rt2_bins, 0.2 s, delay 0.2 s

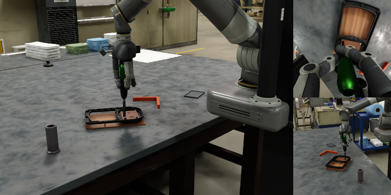R 530 206 180, 1 -2 -100, 92 -40 2, 21, tips 0 -18 176, 30 -7 173, 0 27 178, -30 -9 172. Base. Camera -533 1065 542, 70 -64 -30, -68 -73 -1

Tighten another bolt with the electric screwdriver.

0 128 129 125 128 128 128 244 128 128 128 128 128 128 128 128 128 128 128 128 128 128 128
